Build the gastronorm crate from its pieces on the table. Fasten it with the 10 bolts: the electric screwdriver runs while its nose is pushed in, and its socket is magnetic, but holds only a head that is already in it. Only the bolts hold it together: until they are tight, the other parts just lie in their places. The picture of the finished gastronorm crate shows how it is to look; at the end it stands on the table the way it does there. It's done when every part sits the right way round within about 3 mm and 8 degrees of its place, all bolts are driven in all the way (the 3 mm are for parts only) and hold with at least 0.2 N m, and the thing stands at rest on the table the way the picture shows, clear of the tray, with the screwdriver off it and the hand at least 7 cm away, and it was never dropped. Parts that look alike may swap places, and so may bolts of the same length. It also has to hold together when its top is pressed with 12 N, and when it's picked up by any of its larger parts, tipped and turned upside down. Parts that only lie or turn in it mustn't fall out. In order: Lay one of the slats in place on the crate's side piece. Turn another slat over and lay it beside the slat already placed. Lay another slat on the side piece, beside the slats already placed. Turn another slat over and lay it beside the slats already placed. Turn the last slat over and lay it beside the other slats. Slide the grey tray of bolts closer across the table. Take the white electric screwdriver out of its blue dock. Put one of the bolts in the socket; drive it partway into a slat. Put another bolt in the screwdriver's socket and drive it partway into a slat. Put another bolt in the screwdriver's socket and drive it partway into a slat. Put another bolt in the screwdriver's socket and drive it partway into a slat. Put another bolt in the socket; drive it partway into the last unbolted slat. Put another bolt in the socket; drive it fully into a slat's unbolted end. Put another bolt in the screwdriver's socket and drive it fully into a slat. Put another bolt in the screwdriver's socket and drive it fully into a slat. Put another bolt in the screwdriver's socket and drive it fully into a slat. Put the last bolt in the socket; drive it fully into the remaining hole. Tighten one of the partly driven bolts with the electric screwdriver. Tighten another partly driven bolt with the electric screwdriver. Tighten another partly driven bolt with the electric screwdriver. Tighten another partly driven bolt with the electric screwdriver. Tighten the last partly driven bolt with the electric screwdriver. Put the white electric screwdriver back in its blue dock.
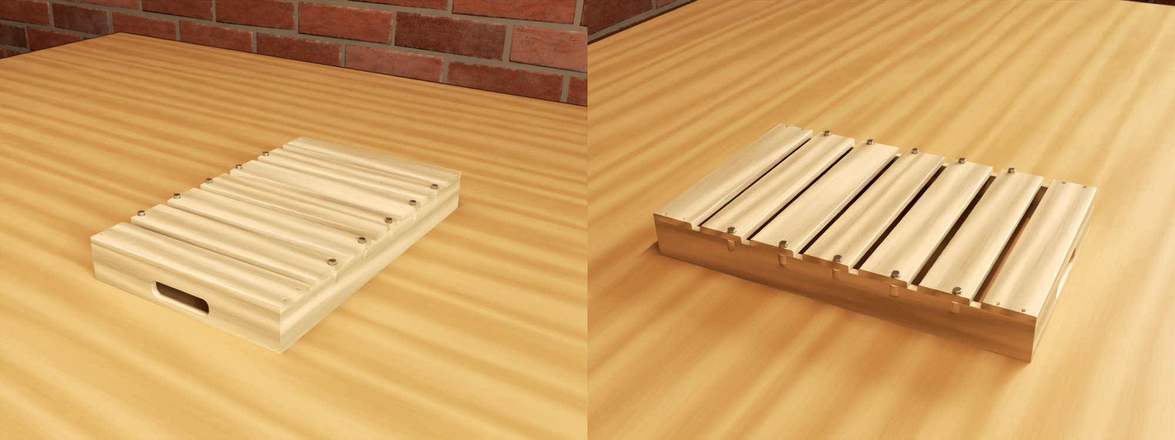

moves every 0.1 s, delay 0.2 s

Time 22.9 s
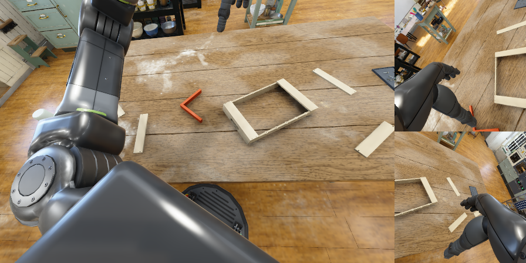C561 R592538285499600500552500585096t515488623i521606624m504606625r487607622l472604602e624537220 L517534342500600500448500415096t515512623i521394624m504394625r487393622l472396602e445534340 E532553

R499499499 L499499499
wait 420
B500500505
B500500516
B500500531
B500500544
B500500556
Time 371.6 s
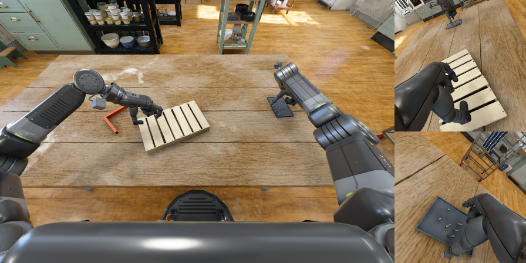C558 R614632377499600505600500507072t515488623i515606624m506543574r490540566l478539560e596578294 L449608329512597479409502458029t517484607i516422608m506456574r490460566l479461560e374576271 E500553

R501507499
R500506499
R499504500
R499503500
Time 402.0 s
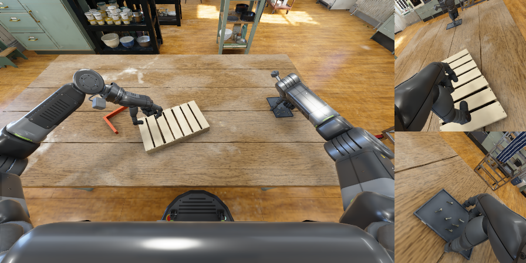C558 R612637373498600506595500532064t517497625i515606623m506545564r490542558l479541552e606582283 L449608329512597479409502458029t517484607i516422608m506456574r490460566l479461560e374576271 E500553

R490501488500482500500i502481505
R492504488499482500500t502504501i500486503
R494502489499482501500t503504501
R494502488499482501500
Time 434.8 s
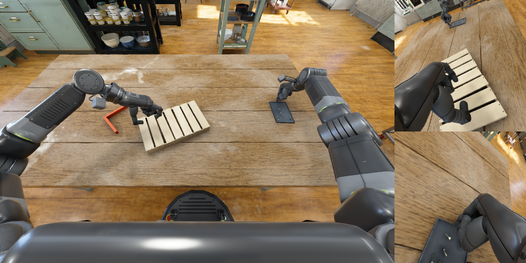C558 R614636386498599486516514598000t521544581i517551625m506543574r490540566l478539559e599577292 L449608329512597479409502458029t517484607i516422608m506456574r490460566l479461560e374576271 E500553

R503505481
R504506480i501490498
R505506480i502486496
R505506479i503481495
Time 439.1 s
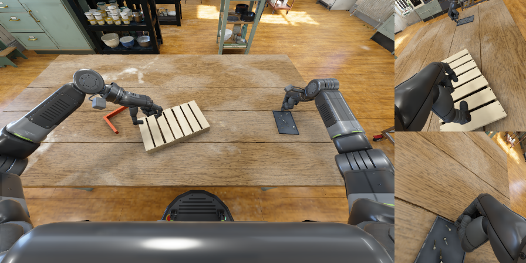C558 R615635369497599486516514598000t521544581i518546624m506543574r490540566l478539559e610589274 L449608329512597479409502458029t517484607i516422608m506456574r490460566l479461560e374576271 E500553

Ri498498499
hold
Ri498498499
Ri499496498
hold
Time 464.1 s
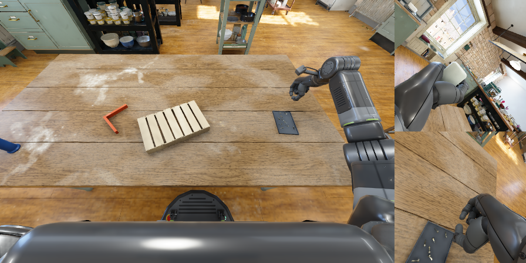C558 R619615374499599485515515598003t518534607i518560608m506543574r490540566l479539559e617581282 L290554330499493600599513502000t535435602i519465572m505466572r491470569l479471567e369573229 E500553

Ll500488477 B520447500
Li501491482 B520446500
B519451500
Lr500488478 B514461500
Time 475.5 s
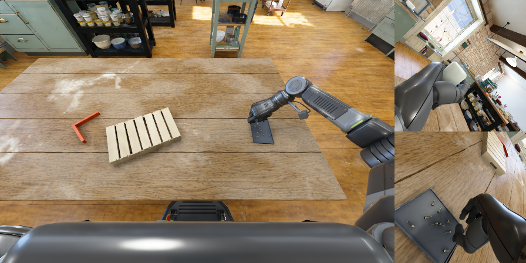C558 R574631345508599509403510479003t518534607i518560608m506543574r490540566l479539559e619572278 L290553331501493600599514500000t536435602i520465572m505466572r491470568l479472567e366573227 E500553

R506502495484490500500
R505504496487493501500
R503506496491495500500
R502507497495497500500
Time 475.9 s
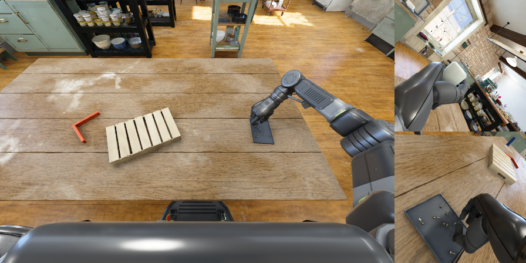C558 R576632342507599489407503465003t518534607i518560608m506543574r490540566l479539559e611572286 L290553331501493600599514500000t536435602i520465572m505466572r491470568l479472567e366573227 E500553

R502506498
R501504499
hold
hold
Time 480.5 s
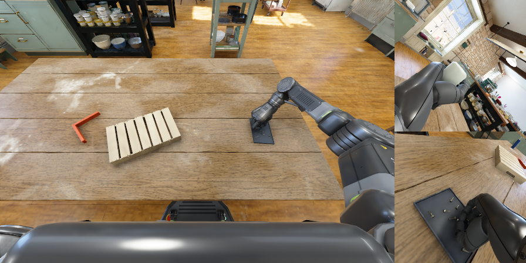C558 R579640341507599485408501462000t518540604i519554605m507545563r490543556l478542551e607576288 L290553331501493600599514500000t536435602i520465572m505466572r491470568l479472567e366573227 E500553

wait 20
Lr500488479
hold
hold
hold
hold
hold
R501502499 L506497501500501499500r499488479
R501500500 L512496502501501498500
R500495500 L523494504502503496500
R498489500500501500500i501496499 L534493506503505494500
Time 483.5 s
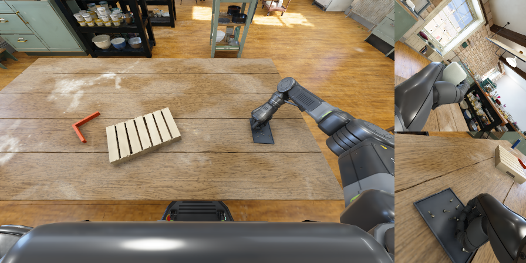C558 R580640341507599485408501462000t518540604i519554606m507545563r490543556l478542551e608576288 L292552331502492600599512499000t536435602i520465572m505466572r491470568l479472567e366572226 E500553

R491483502500504501500t500504499 L545491509505506493500
R483482504499509501500 L552489510506507492500
R473484506498513502500i500496498 L555488510507508491500
R466486507498516503500t500505498i500495498 L554488510507508491500
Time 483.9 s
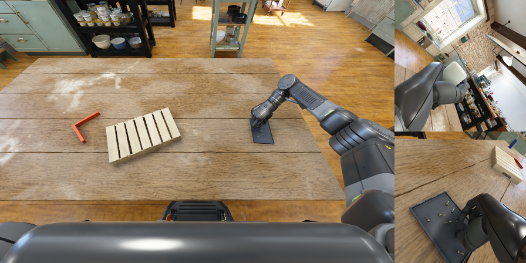C558 R576634342506599484405501468000t518540605i520553607m507545563r490543556l478542551e608575287 L308549334508485598600503492000t536435602i520465572m505466572r491470568l479472567e365564217 E500553

R462488508498518504500 L553488509507509492500
R463488508497519504500 L553489508508509493500
R465488507496519505500i501495497e499501500 L553489507508510493500
R467487506496518506500 L554489507508511493500
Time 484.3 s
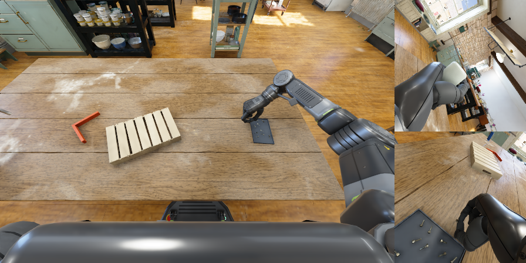C558 R560629345497598480400496491000t518540606i519553607m507545563r490543556l478542551e607576288 L330545338516473595598492481000t536435602i520465572m505466572r491470568l479472567e366563214 E500553

R469485504497518507500 L553489507508511494500
R470485502496518507500 L553489507508511495500
R473485501496517508500 L552487506508513496500
R475486501495517509500 L553486504509514497500
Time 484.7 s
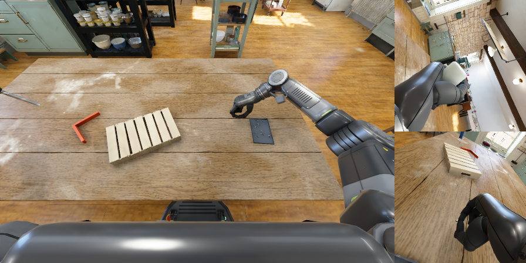C558 R546624347484596477402488517000t518540606i519553607m507545563r490543556l478542551e608577287 L352541340527460588593486465000t536435602i520465572m505466572r491470568l479472567e366567214 E500553

R479487500495517509500 L552486503509514498500
R481487499495517509500 L553486502508515498500
R482487498494516509500e509501491 L553486501508517499500
R482487497494516510500 L554486499508517500500e507526514
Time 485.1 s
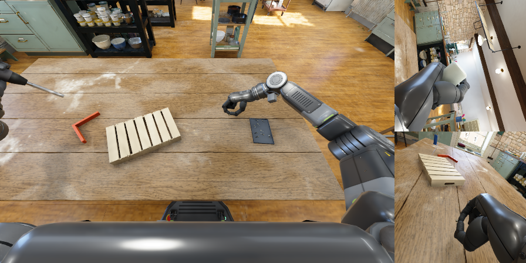C558 R536618348466591476412478541000t518540606i519553607m507545563r490543556l478542551e610579283 L374535341541448575583488446000t536435602i520465572m505466572r491470568l479472567e367572218 E500553

R483488496494516510500 L553488498507518501500e510530516
R485488495494515511500 L552488497507518502500e512531518
R487489495494515511500 L551489497506518503500e515533521
R487489495494515511500 L552489496506518504500e518535524
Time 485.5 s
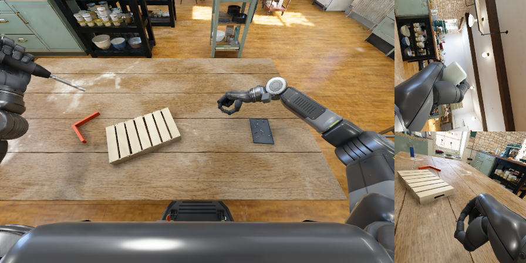C558 R528613347449583477427472562000t518540606i519553607m507545563r490543556l478542551e613579279 L396530340557440556567495426000t536435602i520465572m505466571r491470568l479472567e371584224 E500553

R488490494494514512500 L553489494506519504500
R489491492493513512500 L553490492506519504500
R491490492493514512500 L554491491505518505500e524529529
R492489491493514513500 L554493491505517505500e524526530
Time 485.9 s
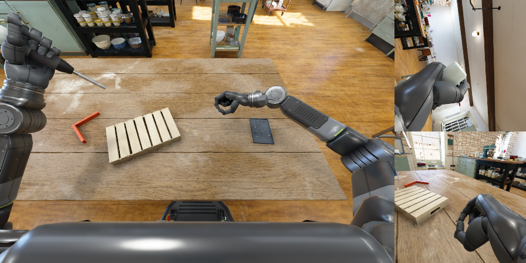C558 R522608345432572482446468577000t518540606i519553607m507545563r490543556l478542551e616581274 L418526337571438534546504411000t536435602i520465571m505466571r491470568l479472567e379597235 E500553

R493490491493513513500 L554495492504517505500r498488479e521519529
R493491491493512513500 L554496491504517505500e517512527
R495492491493512514500 L553497490503515505500e512506524
R496494489493511514500 L554498490503514505500r499488479e509502525
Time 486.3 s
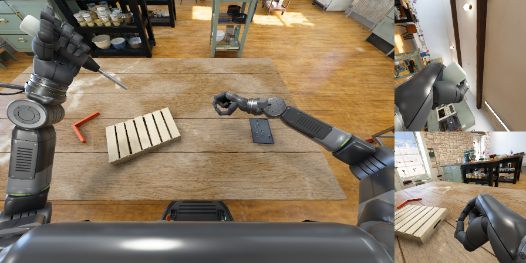C558 R518604342418557490467468589000t518540606i519553607m507545563r490543556l478542551e619581269 L440524332580441511523513404000t536435602i519465571m505466571r491471568l479472566e388606246 E500553

R498494488493510514500 L554499490503513505500t497492495e508499524
R499494486493510515500 L553501490503513505500e509499524
R500494485492509516500 L553503490503512505500e509498524
R503495485492507516500 L552503490503511505500e508495526
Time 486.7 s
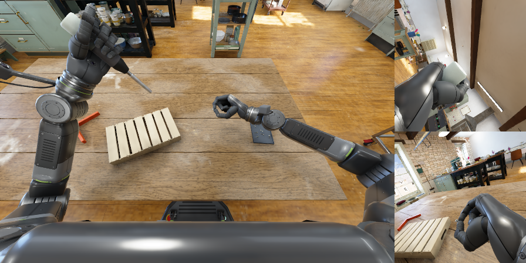C558 R517602341408538498487473595000t518541606i519553607m507545563r490543556l478542551e623584267 L463526330584446493504518402000t536435602i519465571m505466571r491471568l479472566e394608259 E500553

R506495484492505517500 L553503490502510505500
R510496482492503517500 L555505490502510505500
R515498481492500517500 L555506489502509505500e510489530
R521501481492497517500 L554506489502508504500e508485531
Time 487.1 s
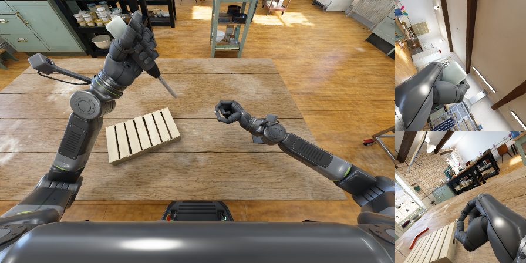C558 R519600334401515503500483599000t518541606i519553607m507545563r490543556l478542551e620597253 L485528325585451478487522403000t536435602i519465571m505466571r491471568l479472566e398606270 E500553

R525503481493494515500 L552505490501507504500e504476534
R527504482494492514500 L552505491501507504500t498492495e499463540
R529504483494489512500 L549506492502507504500r499488480e502459541
R531504483494487511500 L549508495501506504500l499488478e513466539
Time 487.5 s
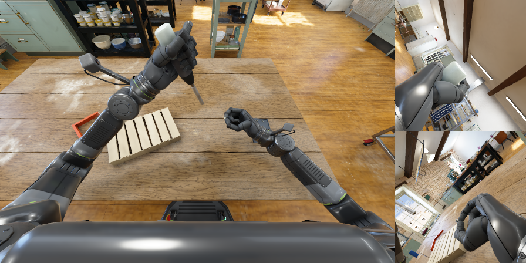C558 R529600327400494495496493600000t518541606i519553607m507545563r490543556l478542551e612609235 L507530320583456466475524406000t536435602i519465571m505466571r491471568l479472566e402598284 E500553

R530503484495487509500e498503491 L551510495501506504500m499490482e523476535
R526499488496488507500 L553507493501506504500
R517498492497491504500e498501499 L551508493501506505500
R509496496498495502500 L546507494501505504500
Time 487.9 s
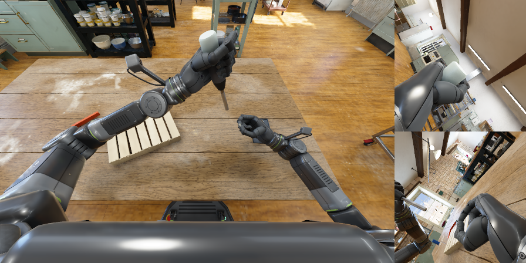C558 R541601320404480480480499598000t518541605i519553607m507545563r490543556l478542551e611610230 L528533316581460458465524410000t536435602i519465571m505466571r491471568l479472566e411588298 E500553

R502496498e497503500 L536505495501504503500m500490482
R500498499500499500500 L525504497501503502500
L513502499
L504501500500500501500
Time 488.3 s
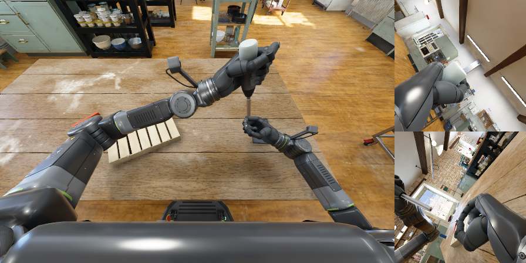C558 R543600318406477476475500597000t518541605i519553607m507545563r490543556l478542551e610610230 L544536313580464451458524413000t536435602i519465571m505466571r491471568l479472566e424587304 E500553

L500499501
hold
L499499500501500501500
hold
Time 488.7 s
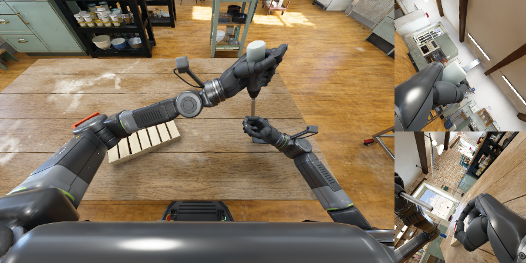C558 R543600318406478476475500597000t518541605i519553607m507545563r490543556l478542551e610610230 L546536313580464451457523413000t536435602i519465571m505466571r491471568l479472566e425587305 E500553

Lt498492494
Rt500504498 L498498500
Li502490483
hold
Lm500490483r499488481
Ll499487479
Lt498492496
hold
hold
Lt498492495
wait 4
Ri501495496
hold
hold
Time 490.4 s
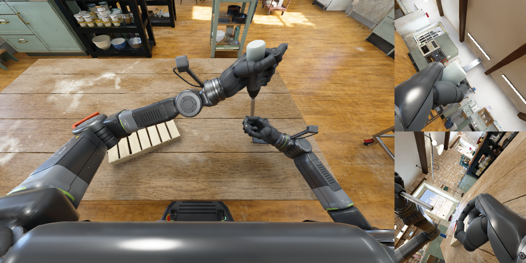C558 R544600318406478476475500597000t518541606i519553607m507545563r490543556l478542551e610610230 L545537313580465451457523413000t537435602i520465571m506466571r491471568l479472566e425587305 E500553

hold
Lt497492494
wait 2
R499498499500501500500 L499499499
R499498499500505500500 L501500499501500501500
R499499499500509500500 L504501499501499503500
R499499498500511500500 L508503498502498506500m499490483
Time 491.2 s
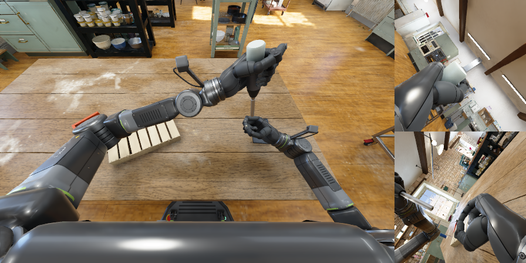C558 R544600318405478477476500597000t518541605i519553607m507545563r490543556l478542551e610610229 L545537313580465451457523413000t536434601i520465571m506466571r491471568l479472566e425586305 E500553

R500498499500511500500 L512505498502497508500t498493496
R499498499500507500500 L516508499501496510500
L518508499501496512500i501490483
L519509500502496513500
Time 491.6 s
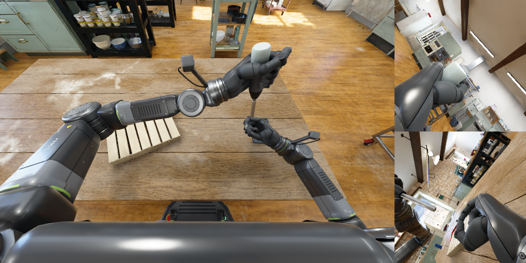C558 R544599319403478491491500600000t518541605i519553607m507545563r490543556l478542551e608611223 L550539313584472453458522412000t536434601i520465571m505466571r491471568l479472566e425570311 E500553

L518509500502495512500
L514509499502496510500
R499499499 L510508498502497508500r499487482
L505508499501498505500
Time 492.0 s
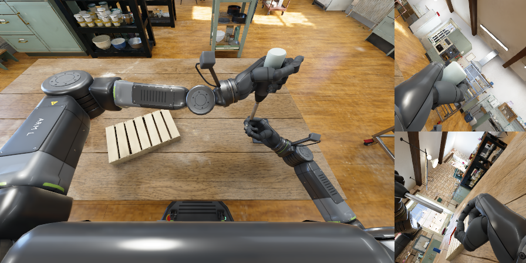C558 R544600319403478492492500600000t518541605i519553607m507545563r490543556l478542551e608611223 L558544313590487458460517410000t536435602i520465571m505466571r491471568l479472566e429552315 E500553

L502506499501499503500t497493496
L500505499m500490484
L499503498
L499502498500500501500
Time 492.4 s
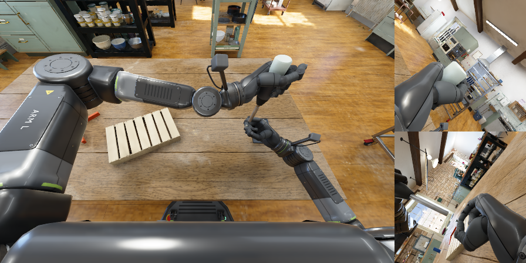C558 R543600319403478492491500600000t518541605i519553607m507545563r490543556l478542551e608611223 L560548313591492460461515409000t536435602i519465571m505466571r491470568l479472566e431549316 E500553

hold
L499499499
hold
hold
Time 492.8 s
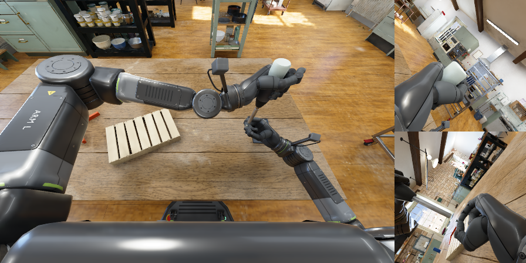C558 R544600319403478492491500600000t518541605i519553607m507545563r490543556l478542551e608611222 L561549313591493460461515409000t536435602i519465571m505466571r491470568l479472566e431549316 E500553

hold
Lr498488481
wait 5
Ll499487480
Li502491483m500490483
hold
Rt501504498 Lr499488481
hold
hold
Lt498493496l499488479
hold
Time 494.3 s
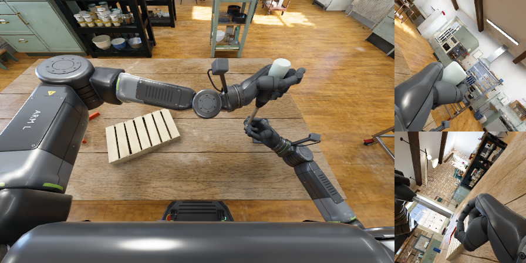C558 R544600319403478492491500600000t518541605i519553607m507545563r490543556l478542551e608611223 L560549313591493460461515409000t536435602i520465571m505466571r491470568l479472567e431549316 E500553

hold
Lt498493495
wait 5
L498500499
L498501499
L497504499
L497506498
L497506499
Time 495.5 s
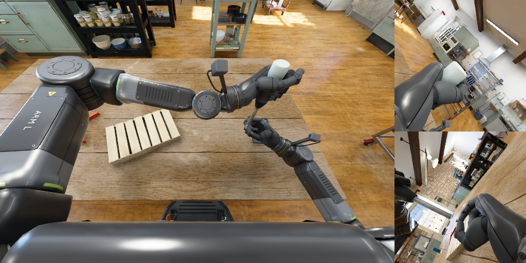C558 R544600319403478492491500600000t518541605i519553607m507545563r490543556l478542551e608611223 L560550312591493460461515409000t536435602i520465571m505466571r491470568l479472567e431550316 E500553

L498505500
L498504500
L499503499
L499501499
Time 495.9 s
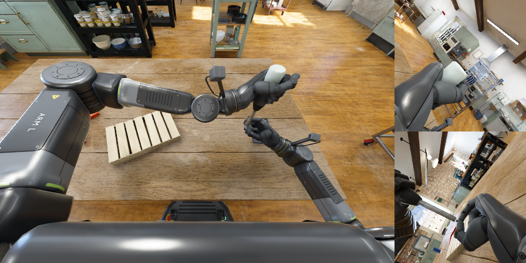C558 R544600319403478492491500600000t518541605i519553607m507545563r490543556l478542551e608611223 L560553312591493460461515409000t536435602i520465571m505466571r491470568l479472567e430553315 E500553

L499500499
hold
hold
hold
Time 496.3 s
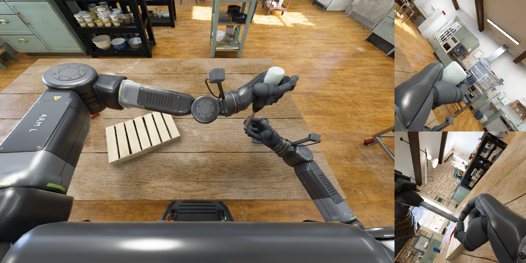C558 R544600319403478492491500600000t518541605i519553607m507545563r490543556l478542551e608611223 L560554312591493460461515409000t536435602i520465571m506466571r491470568l479472567e431554315 E500553

L498498500
L499495500
L499492500
L499490499
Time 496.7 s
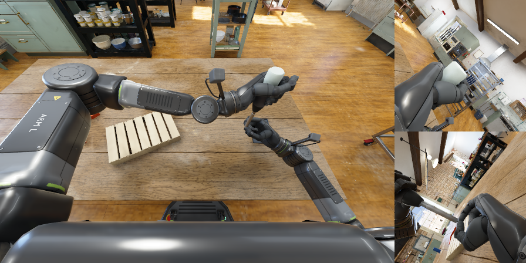C558 R543599319403477492491500600000t518541605i519553607m507545563r490543556l478542551e608611223 L560553312591493460461515409000t536435602i520465571m506466571r491470568l479472567e430553315 E500553

L499488499
Rt499504498 L499489499
Ri501495497 L499491499
Rt500504498i501497499
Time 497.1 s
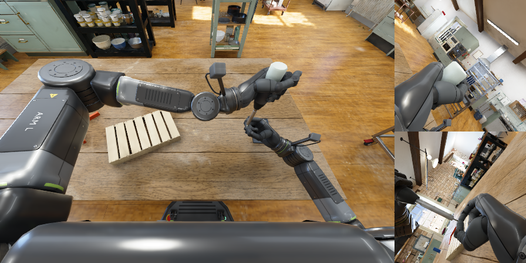C558 R544600319403478492491500600000t518541605i519552606m507545563r490543556l478542551e608611223 L560550312591492460461515409000t536435602i520465571m506466571r491470568l479472567e431550315 E500553

L499497499
L499499499
Ri500496499
Rt500505498
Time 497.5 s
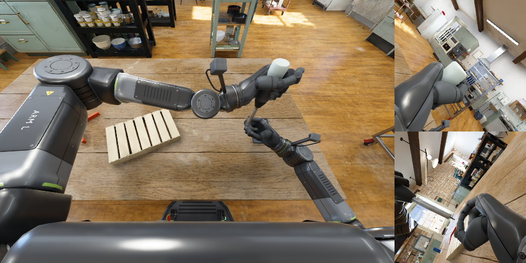C558 R544600319403478492491500600000t518542605i520552606m507545563r490543556l478542551e608611223 L560549312591493460461515409000t536435602i520465571m506466571r491470568l479472567e431549316 E500553

hold
Ri501496498
Rt501506497i501495498
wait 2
Ri501495497 Lr499488481
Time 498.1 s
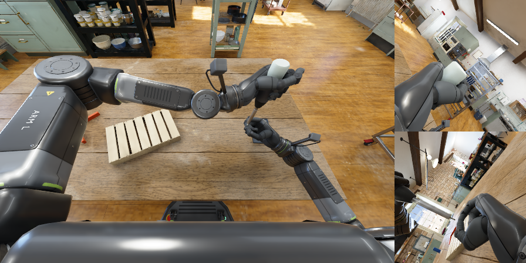C558 R544600319403478492491500600000t518542606i520551607m507545563r490543556l478542551e608611223 L560549312591493460461515409000t536435602i520465571m506466571r491470568l479472567e431549315 E500553

hold
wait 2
Rt500506496
Li501490483
hold
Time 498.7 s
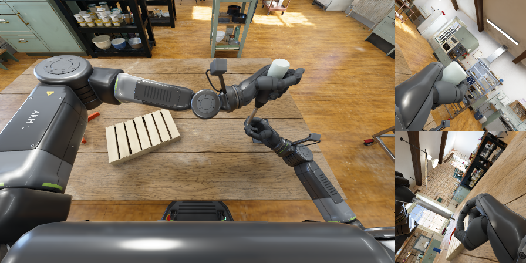C558 R544600319403478492491500600000t518542606i520551607m507545563r490543556l478542551e608611223 L560549312591493460461515409000t536435602i520465571m506466571r491470568l479472567e431549315 E500553

Ri500495497
hold
hold
hold
Lt497493496
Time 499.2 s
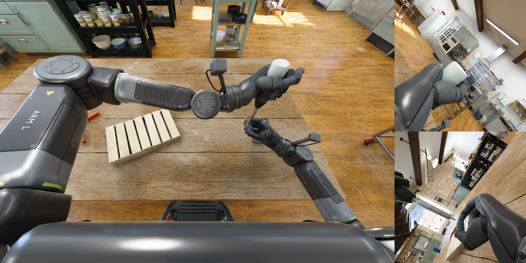C558 R544600319403478492491500600000t518542606i519551607m507545563r490543556l478542551e608611223 L560549312591493460461515409000t536435602i519465571m506466571r491470568l479472567e431549315 E500553

hold
hold
hold
Ll498488479
hold
hold
Ll499488479
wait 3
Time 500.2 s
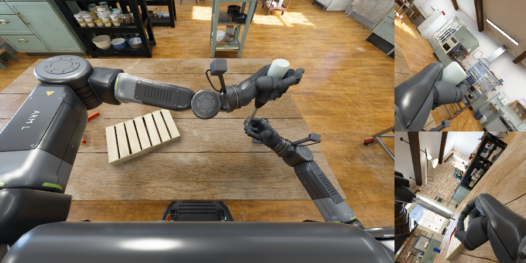C558 R544600319403478492491500600000t518542606i519551607m507545563r490543556l478542551e608611223 L560549312591493460461515409000t536435602i519465571m505466571r491470568l479472567e431549315 E500553

Lt498493496
hold
Li502490483
hold
hold
hold
Ll500488479
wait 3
Lt498492495
hold
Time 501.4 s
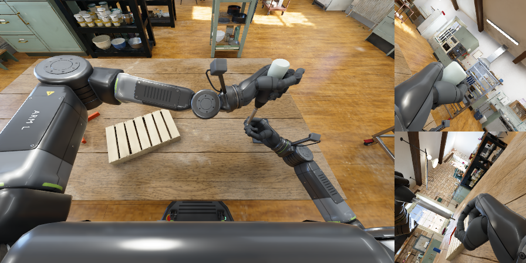C558 R544600319403478492491500600000t518542606i519551607m507545563r490543556l478542551e608611223 L560549312591493460461515409000t536435602i520465571m506466571r491470568l479472567e431549315 E500553

hold
hold
hold
Ll499488479
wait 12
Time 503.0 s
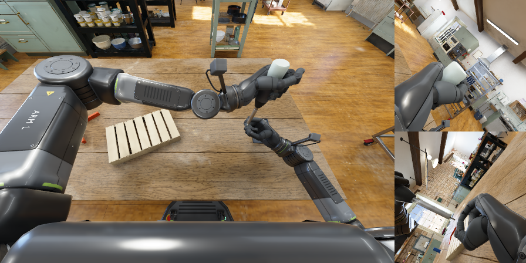C558 R544600319403478492491500600000t518542606i519551607m507545563r490543556l478542551e608611223 L560549312591493460461515409000t536435602i520465571m506466571r491470568l479472567e431549315 E500553

hold
hold
hold
hold
Ll498488479
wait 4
Ll499488479
hold
